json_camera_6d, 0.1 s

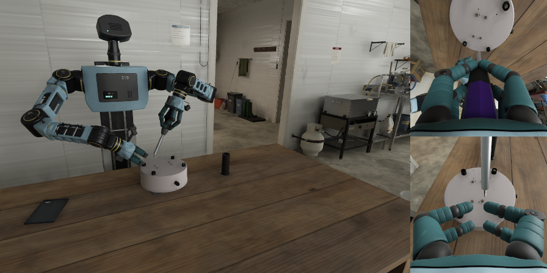R -256 96 1044, 64 43 64, 58 27 -77, 14, tips 19 -15 109, 19 15 109, -19 15 109, -19 -15 109. L -168 -46 1051, -38 92 0, 74 30 -60, 1, tips 20 8 128, 19 -9 129, -19 -7 128, -19 8 129. Base. Camera 1320, 2 -95 -30
{"right": {"position": [-0.256, 0.096, 1.044], "rotation": [0.503, -0.860, 0.079, 0.583, 0.271, -0.766], "gripper": 0.014, "thumb": [0.019, -0.015, 0.109], "index": [0.019, 0.015, 0.109], "middle": [-0.019, 0.015, 0.109], "ring": [-0.019, -0.015, 0.109]}, "left": {"position": [-0.168, -0.046, 1.051], "rotation": [0.558, 0.234, 0.796, 0.736, 0.303, -0.605], "gripper": 0.001, "thumb": [0.020, 0.008, 0.128], "index": [0.019, -0.009, 0.129], "middle": [-0.019, -0.007, 0.128], "ring": [-0.019, 0.008, 0.129]}, "base": [0.000, 0.000, 0.000]}

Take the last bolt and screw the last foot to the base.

{"right": {"position": [-0.296, 0.104, 1.028], "rotation": [0.611, -0.788, 0.071, 0.519, 0.331, -0.788], "gripper": 0.014, "thumb": [0.019, -0.016, 0.109], "index": [0.019, 0.015, 0.109], "middle": [-0.019, 0.015, 0.109], "ring": [-0.019, -0.015, 0.109]}, "left": {"position": [-0.175, -0.044, 1.033], "rotation": [0.459, 0.099, 0.883, 0.831, 0.303, -0.466], "gripper": 0.000, "thumb": [0.019, -0.004, 0.122], "index": [0.019, 0.013, 0.117], "middle": [-0.019, 0.012, 0.117], "ring": [-0.019, -0.013, 0.117]}, "base": [0.000, 0.000, 0.000]}
